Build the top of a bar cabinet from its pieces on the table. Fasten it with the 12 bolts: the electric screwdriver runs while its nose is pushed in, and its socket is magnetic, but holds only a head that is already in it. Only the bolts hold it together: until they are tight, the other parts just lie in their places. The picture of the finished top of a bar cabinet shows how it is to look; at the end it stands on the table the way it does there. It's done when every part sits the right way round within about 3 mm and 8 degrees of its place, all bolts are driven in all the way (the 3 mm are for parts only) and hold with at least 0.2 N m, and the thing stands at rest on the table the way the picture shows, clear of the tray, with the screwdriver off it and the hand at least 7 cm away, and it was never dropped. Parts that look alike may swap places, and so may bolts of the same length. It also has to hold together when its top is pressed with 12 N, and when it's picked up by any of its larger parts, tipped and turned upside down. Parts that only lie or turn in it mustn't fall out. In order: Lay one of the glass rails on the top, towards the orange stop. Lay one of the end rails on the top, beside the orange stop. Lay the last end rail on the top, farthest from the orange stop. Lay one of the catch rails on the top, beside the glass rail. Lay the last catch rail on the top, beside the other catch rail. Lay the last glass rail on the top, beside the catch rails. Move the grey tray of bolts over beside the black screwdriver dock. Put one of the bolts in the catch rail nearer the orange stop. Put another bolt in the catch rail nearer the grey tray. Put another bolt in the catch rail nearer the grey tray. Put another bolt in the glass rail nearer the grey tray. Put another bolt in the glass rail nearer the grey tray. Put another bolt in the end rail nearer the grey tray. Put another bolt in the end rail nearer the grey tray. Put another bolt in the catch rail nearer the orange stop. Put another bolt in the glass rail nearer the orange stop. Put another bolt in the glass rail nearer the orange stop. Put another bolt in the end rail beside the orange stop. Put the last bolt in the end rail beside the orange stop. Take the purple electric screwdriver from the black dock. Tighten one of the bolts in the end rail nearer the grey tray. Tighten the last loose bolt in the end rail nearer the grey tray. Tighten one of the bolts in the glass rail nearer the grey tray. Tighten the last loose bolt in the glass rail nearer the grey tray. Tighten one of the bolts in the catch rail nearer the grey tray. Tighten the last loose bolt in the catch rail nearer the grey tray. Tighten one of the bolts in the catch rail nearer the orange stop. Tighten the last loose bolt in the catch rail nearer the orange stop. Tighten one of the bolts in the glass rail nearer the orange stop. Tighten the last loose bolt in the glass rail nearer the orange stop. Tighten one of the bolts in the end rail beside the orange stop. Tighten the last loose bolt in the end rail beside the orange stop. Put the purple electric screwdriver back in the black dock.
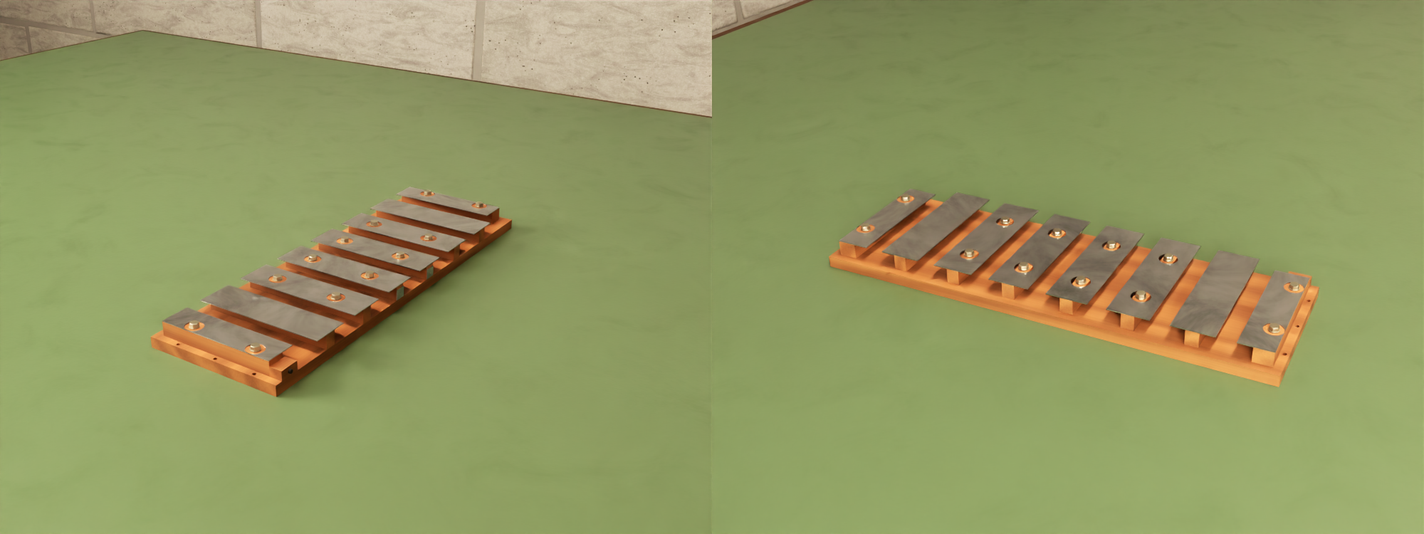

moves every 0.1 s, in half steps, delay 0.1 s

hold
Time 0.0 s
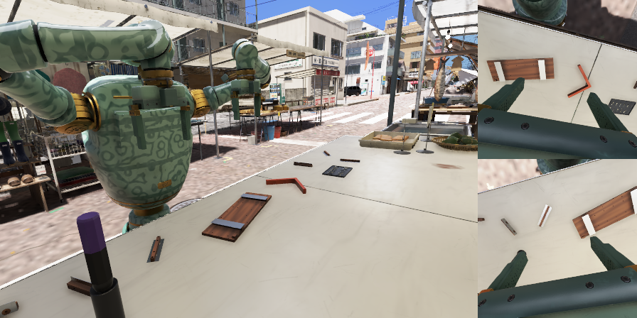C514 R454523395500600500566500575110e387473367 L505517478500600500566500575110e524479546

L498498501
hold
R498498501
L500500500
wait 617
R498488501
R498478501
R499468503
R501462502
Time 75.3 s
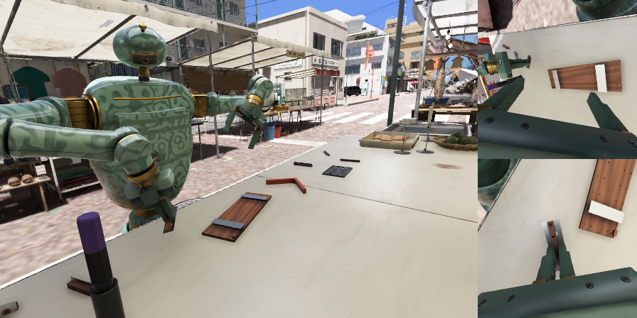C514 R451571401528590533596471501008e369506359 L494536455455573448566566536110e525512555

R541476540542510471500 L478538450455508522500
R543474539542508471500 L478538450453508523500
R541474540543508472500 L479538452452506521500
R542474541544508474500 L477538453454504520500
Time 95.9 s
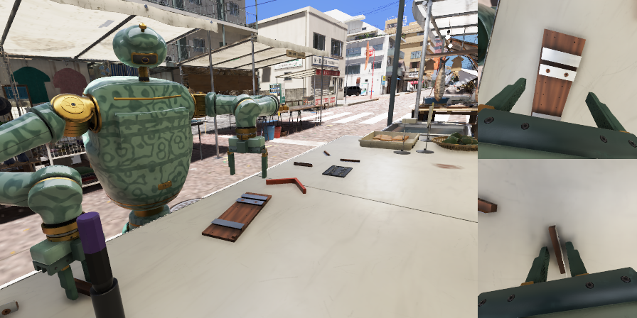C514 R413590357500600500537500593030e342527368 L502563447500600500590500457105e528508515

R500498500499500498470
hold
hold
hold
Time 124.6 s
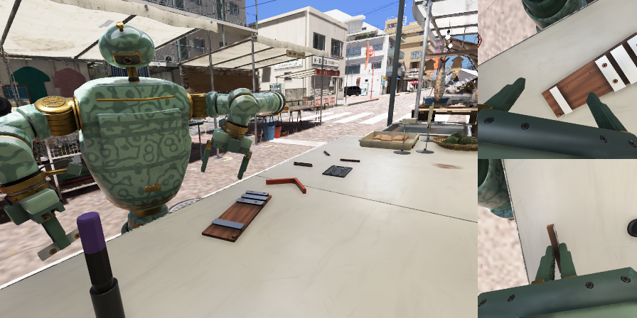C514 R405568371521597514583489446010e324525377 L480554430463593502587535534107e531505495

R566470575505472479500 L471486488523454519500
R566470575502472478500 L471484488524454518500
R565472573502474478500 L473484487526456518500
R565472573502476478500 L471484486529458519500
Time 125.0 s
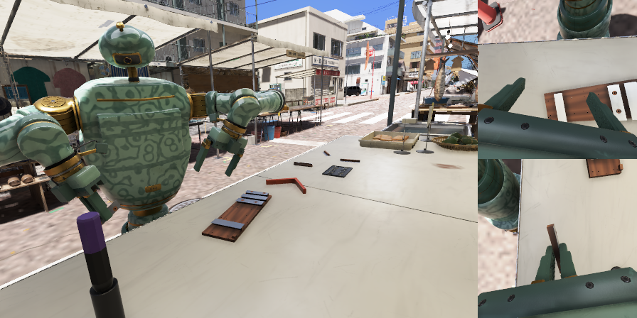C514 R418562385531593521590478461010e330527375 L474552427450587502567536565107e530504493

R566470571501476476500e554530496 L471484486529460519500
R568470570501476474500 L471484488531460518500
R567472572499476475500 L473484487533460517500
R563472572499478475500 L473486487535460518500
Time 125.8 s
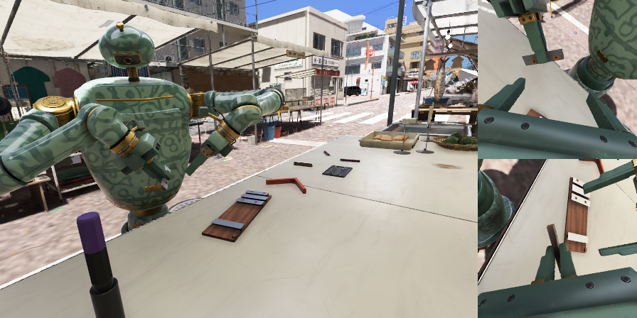C514 R447550416552578535584447494010e357539375 L461545420426567504503497600107e528505485

R509494512500496496500 L474486489534472515500e496520489
L479488491529478512500e497528493
L486492492521484509500
L492496497511490506500e497516497
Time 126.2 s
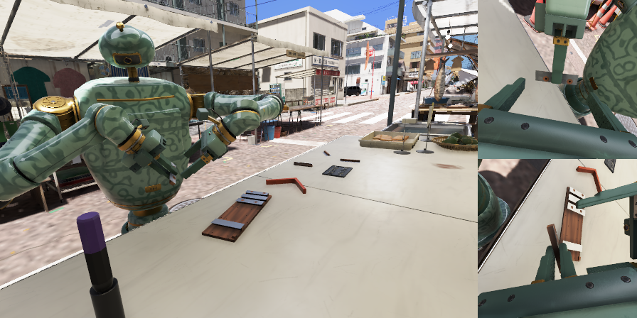C514 R449549418553576536583444496010e359540376 L456542418418558505485471595107e527509483

L496498500503496503500
hold
hold
hold
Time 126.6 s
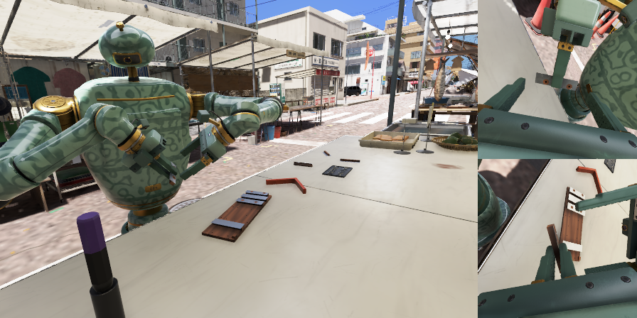C514 R449549418553577536583444496010e358539376 L456542417417556504483468593107e527510483

hold
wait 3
L496500501
L492504501
L485508500501500497500
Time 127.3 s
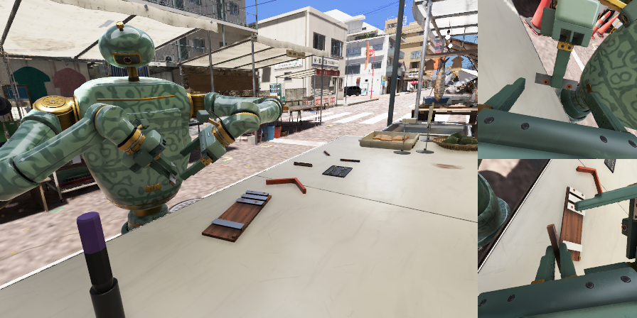C514 R449549418553577536583444496010e358539376 L455543417417556504483468593107e526511483

L481512501
L479512502501500497500
L479512502
L481512501
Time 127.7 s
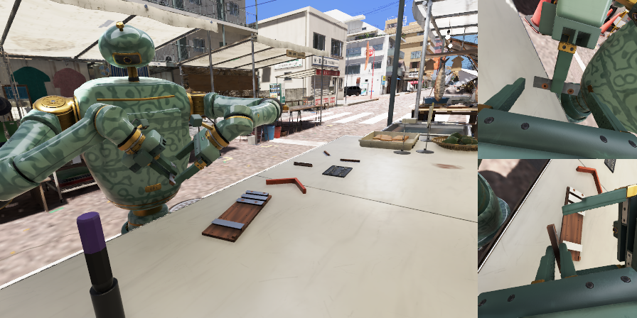C514 R449549418553577536583444496010e358539376 L451545417418557505483468593107e525511481

L486512501
L490508502
L492504501
hold
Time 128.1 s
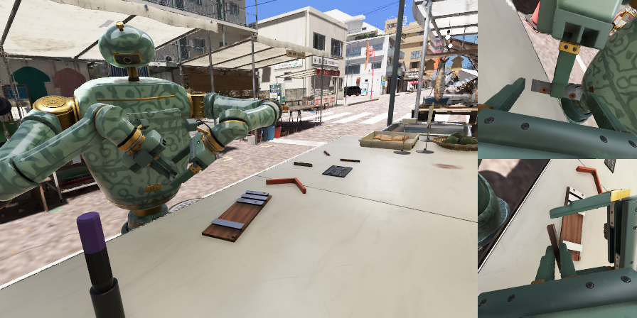C514 R449549418553577536583444496010e358539376 L448547418418557505483468593107e525513480

hold
L501498502500502500460
L501498502500502500460
L498500501500500500460
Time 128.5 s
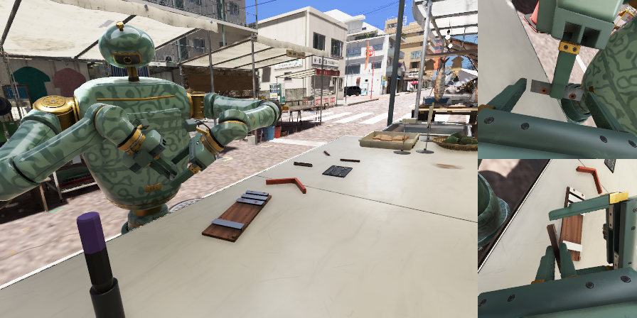C514 R449549418553577536583444496010e358539376 L448548418418557505483468593088e525513480

L498500501500500500490
L498498501500500500490
L498498501500500500490
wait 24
R501500502500500500520
hold
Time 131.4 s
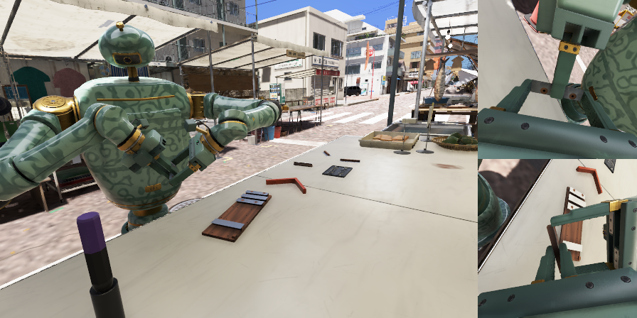C514 R449549418553577536583444496010e358539376 L448547418418557505483468593086e525513480

hold
hold
R496496500
R492490497
R486480492
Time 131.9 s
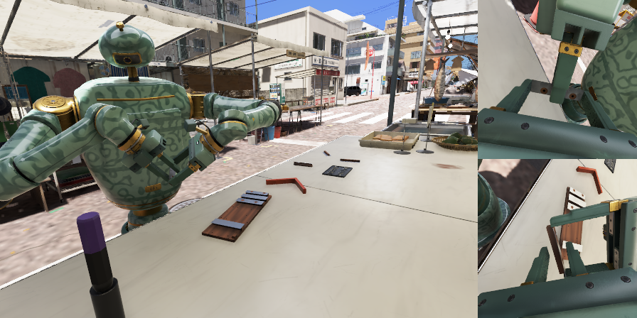C514 R449549418553577536583444496030e358539376 L448547418418557505483468593086e525513480

R479470489
R470462484 L503498501
R466454479 L504496500499500498500
R461458472496496500500 L510496498497502497500
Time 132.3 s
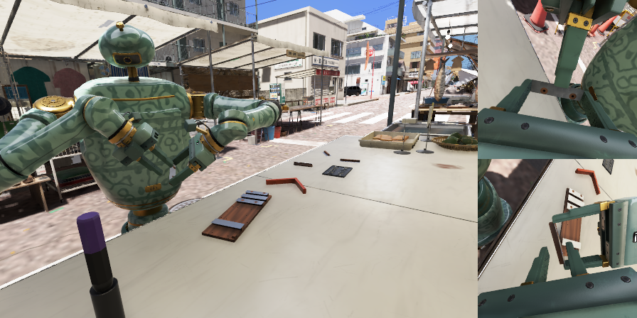C514 R443542415553576536583444496030e352532373 L448547418418557505483468593086e525512480

R456470466489492500500e462474491 L516498498491506495500
R453486456481484501500 L520502496484512493500
R450506444474476499500 L521510494476520488500
R445520436468470500500 L520518492468526485500
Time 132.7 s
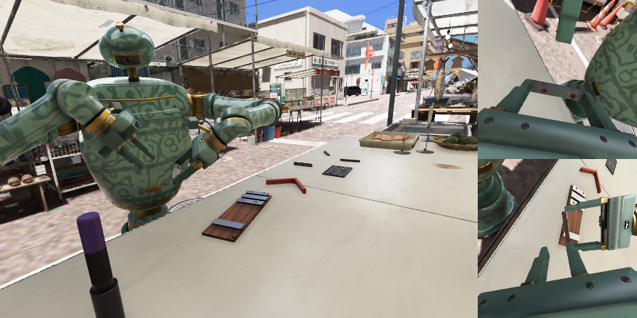C514 R433537406551580532582444510030e342527372 L452548417421561505489477597086e525512480

R440528429464468501500 L520524492464530484500
R439532427462464502500e448504516 L522526491463532482500
R439534427463462504500 L520528490465534482500
R437534428464462506500 L518528491465538482500
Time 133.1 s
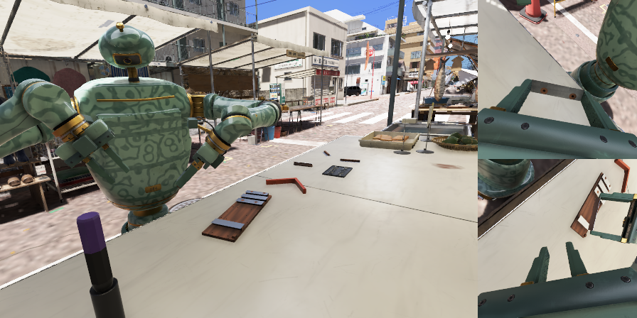C514 R420543391543587522575451545030e330527375 L457553414431572504511504599086e524514478

R435536427464460508500 L520526492467538481500
R437538428466460507500e461508520 L520526492469538480500
R439538427467460509500 L520526490469540480500
R438538425468460511500 L520526490471542481500
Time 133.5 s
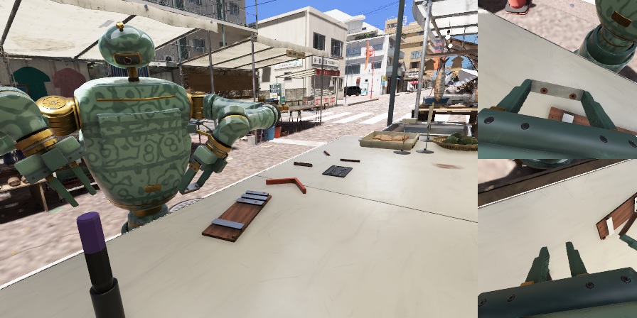C514 R406551375535593510558470576030e320528379 L461559412443582504542525587086e522516476

R438536425468460512500 L520524490473542481500
R438536425469458514500e481514516 L520524490476542482500
R440534425472458515500 L522524491477544481500
R441534427472458517500 L522526491479544480500
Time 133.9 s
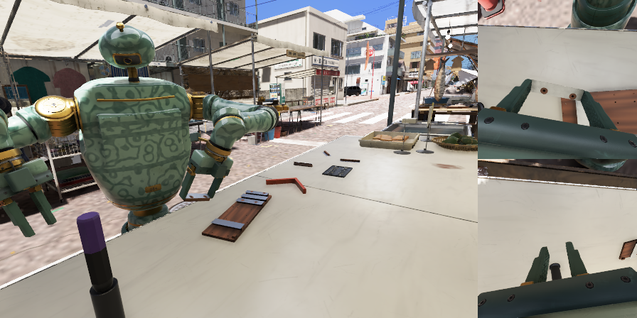C514 R394558360526597499536491593030e316530383 L465564410455589503568532566086e521518474

R441532431475460518500 L520526492479544480500
R446530440477464518500 L522526491481546479500
R458524448482470514500e496518512 L522526489484548481500
R470518462487478511500 L522526489486548482500
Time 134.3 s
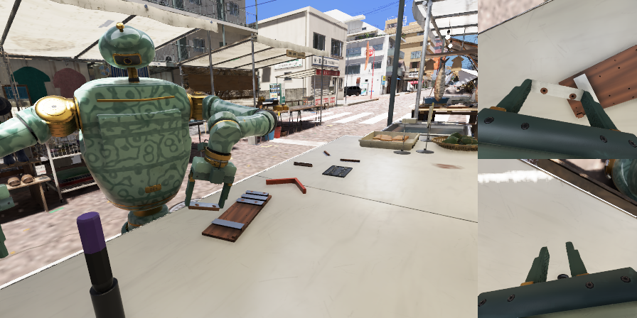C514 R382565345516598488506512599030e313532385 L471570408470595502590528532086e519521472

R480512478492488507500 L522526489488548481500
R492506490495494504500 L522526491490548480500
L520524492490548480500
R500500500 L520524492492546480500
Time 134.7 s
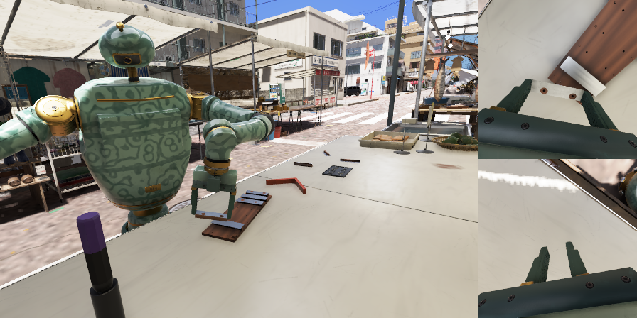C514 R377567339512598483493518598030e313534387 L476577405486599502598514488086e516524469

L518520491495540483500
L512516493497532486500
L509510496496524491500
L506504500498514494500
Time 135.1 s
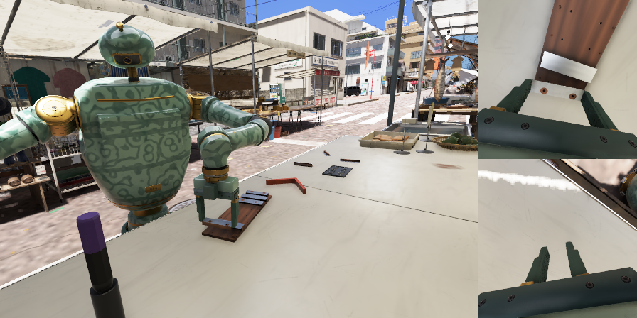C514 R377568339512598483494518598030e313534387 L479581403499600501592502461086e514526467

hold
hold
hold
hold
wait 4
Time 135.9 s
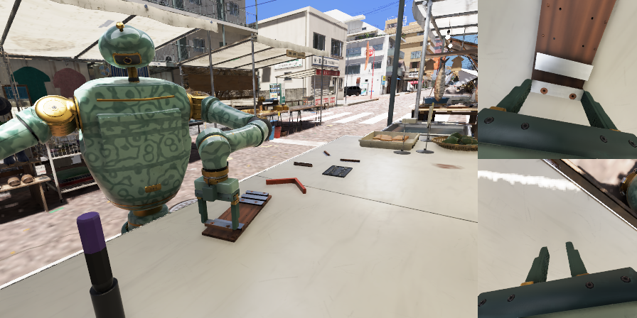C514 R377568339512598483494518598030e313534387 L480582403500600500590500457086e514527467

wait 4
L498502501
L494504500
L494506500499502498500
L496508501
L497510503
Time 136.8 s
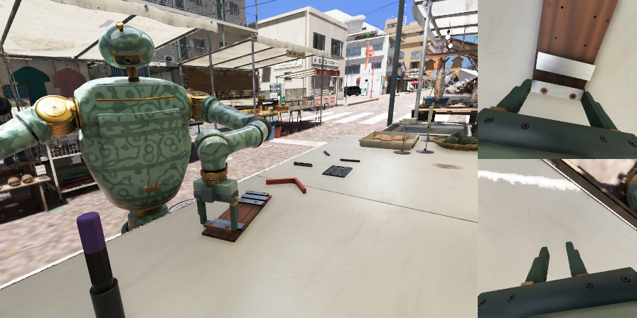C514 R377568339512598483494518598030e313534387 L479583403501600500590499457086e513527467

L499508503
L499508503
L500508500
L500508500
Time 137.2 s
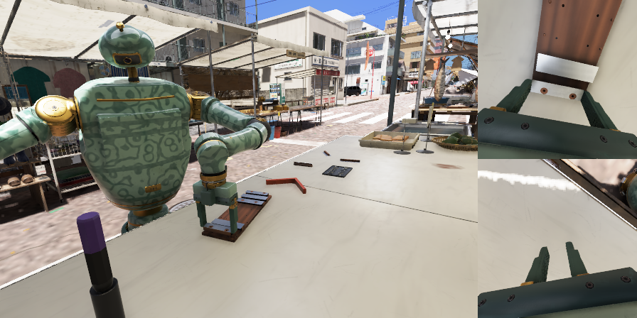C514 R377568339512598483494518598030e313534387 L479585403501600500590499456086e513528467

L500506500
L500506500
L500510500
hold
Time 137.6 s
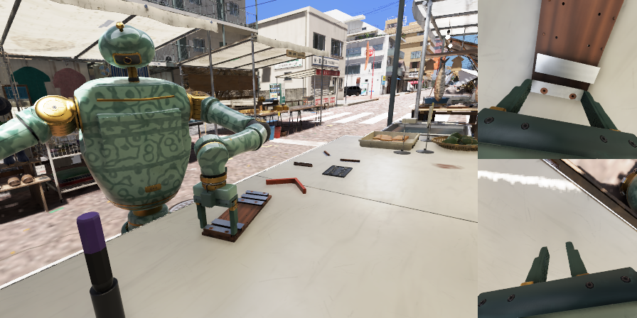C514 R377567339512598483494518598030e313534387 L479586403501600500590499456086e513529467

R500500500 L501512502
hold
L501512502502500499500
hold
hold
